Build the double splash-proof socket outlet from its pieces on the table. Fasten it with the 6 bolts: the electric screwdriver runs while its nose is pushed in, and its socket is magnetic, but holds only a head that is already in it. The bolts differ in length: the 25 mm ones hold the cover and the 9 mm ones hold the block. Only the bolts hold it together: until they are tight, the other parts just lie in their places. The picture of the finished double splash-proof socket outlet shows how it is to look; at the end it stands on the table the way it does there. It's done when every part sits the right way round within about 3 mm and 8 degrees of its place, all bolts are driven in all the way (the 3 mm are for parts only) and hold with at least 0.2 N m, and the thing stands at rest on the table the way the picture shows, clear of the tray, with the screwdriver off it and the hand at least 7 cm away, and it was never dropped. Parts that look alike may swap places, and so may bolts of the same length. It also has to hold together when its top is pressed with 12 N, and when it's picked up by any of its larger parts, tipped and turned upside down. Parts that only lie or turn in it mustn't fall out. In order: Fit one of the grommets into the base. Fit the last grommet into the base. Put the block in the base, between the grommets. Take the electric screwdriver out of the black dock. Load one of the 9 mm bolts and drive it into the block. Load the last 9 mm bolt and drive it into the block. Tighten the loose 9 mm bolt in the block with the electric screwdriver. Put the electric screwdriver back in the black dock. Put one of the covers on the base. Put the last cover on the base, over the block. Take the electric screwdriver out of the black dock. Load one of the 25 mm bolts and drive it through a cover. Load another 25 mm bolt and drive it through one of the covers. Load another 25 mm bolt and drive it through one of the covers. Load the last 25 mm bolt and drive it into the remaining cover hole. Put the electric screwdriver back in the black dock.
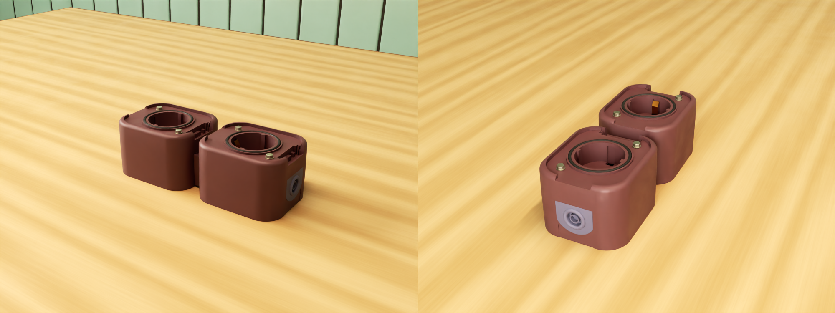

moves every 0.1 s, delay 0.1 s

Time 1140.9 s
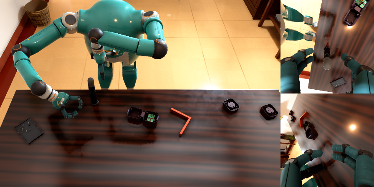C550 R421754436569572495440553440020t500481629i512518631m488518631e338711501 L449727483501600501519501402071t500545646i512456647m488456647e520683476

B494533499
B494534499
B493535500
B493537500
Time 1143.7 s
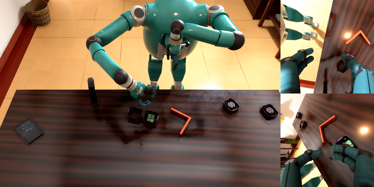C550 R516754454569572494440553440020t500481629i512518631m488518631e434711520 L545727501501600501518501402071t500545646i512456647m488456647e617683494

hold
hold
hold
hold
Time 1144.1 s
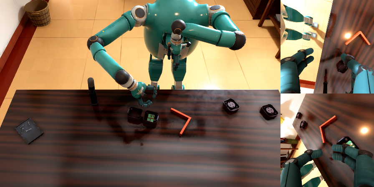C550 R517754454569572494440553441020t500481629i512518631m488518631e436711520 L546727501501600501518501402071t500545646i512456647m488456647e618683494

hold
hold
hold
hold
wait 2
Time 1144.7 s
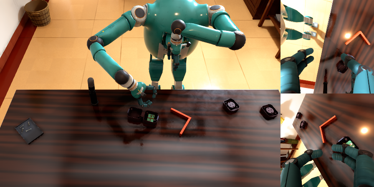C550 R517754454569572494440553441020t500481629i512518631m488518631e436711520 L546727501501600501518501402071t500545646i512456647m488456647e618683494

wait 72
Rt500499502i500502502m500502502
Rt500489510i500512510m500512510
Rt500471517i500532517m500532517
Rt500457515i500547514m500547514
Rt500457507i500543506m500543506
hold
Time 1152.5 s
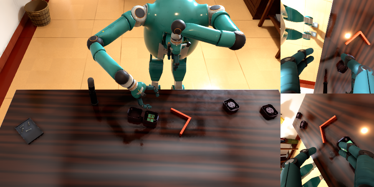C550 R517754454569572494440553441074t500455646i512546648m488547648e436711520 L546727501501600501518501402071t500545646i512456647m488456647e618683494

Rt500485497i500512498m500512498
hold
hold
hold
